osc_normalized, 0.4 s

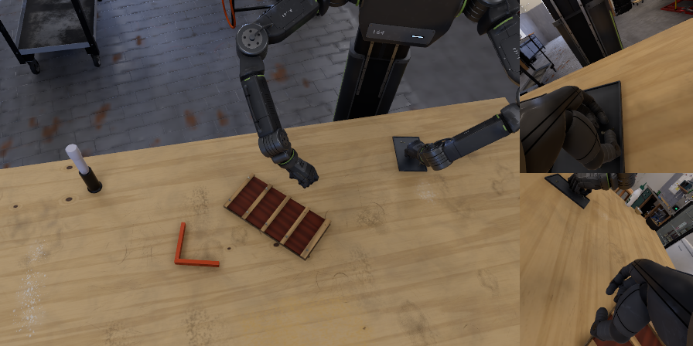R 510 -226 77, 0 0 -100, 12 99 0, 12, tips 14 22 90, 14 56 92, 5 36 62, -8 34 55, -18 33 50. L 294 165 0, -15 22 -96, 84 55 0, 5, tips 15 -27 90, 15 -52 91, 6 -37 62, -8 -33 55, -18 -33 50. Base. Camera 1233 -249 1200, -54 -9 -84, -17 99 1

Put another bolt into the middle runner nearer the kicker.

[0.000, 0.000, 0.000, 0.000, 0.000, 0.000, 0.71, 0.000, 0.000, 0.000, 0.000, 0.000, 0.000, 0.000, 0.000, 0.000, 0.000, 0.000, 0.000, 0.000, 0.000, 0.000, -0.020, -0.010, -0.014, 0.000, 0.000, 0.000, 0.98, -0.002, -0.019, -0.011, 0.000, 0.012, -0.005, 0.000, 0.000, -0.016, 0.000, 0.000, -0.013, 0.000, 0.000, -0.009, 0.000, 0.000, 0.000]
